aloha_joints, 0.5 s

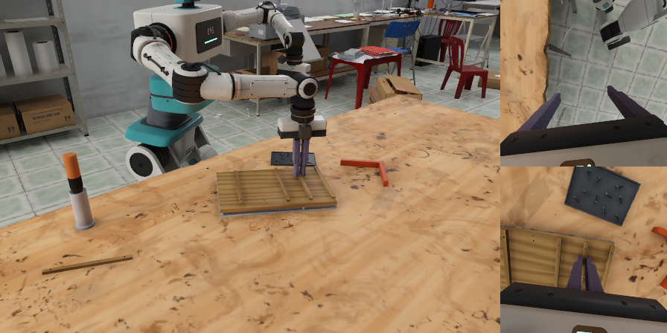R joints 79 41 -86 79 -97 85 -79, 540 -263 38, 0 0 -100, 89 45 0, 8. L joints 104 67 -115 122 -93 77 -50, 376 299 62, 0 1 -100, -97 23 0, 116. Torso joints 303. Base. Camera 751 -1279 580, -30 84 -45, 94 34 0
[1.807, 1.174, -2.012, 2.121, -1.616, 1.336, -0.873, 0.90, 1.378, 0.723, -1.496, 1.385, -1.699, 1.488, -1.380, 0.06, 0.303, 0.000, 0.000, 0.000]

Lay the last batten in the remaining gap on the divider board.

[1.807, 1.174, -2.012, 2.121, -1.616, 1.336, -0.873, 0.90, 1.383, 0.724, -1.494, 1.388, -1.697, 1.493, -1.379, 0.19, 0.304, 0.000, 0.000, 0.000]
